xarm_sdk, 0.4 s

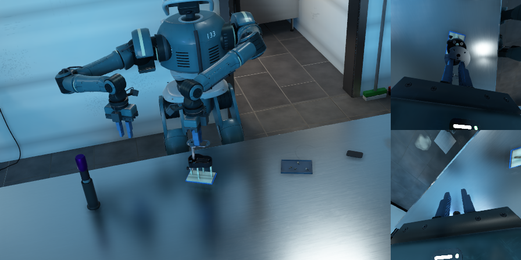R 372 -337 172, 0 0 -100, 52 85 0, 26. L 496 -87 162, 0 1 -100, -89 46 0, 14. Base. Camera 1921 -257 1130, -84 10 -54, 18 98 -10
right.set_servo_cartesian([371.7, -337.4, 171.8, 179.9, 0.0, 148.5])
right.set_gripper_position(201)
left.set_servo_cartesian([495.9, -86.8, 162.0, 179.8, 0.4, -117.6])
left.set_gripper_position(107)
base.move(0.0, 0.0, 0.0)

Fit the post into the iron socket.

right.set_servo_cartesian([371.7, -337.1, 171.8, 179.9, -0.1, 148.5])
left.set_servo_cartesian([497.1, -88.3, 154.3, 179.3, 0.2, -118.1])
left.set_gripper_position(232)
base.move(0.1, 0.0, 0.0)
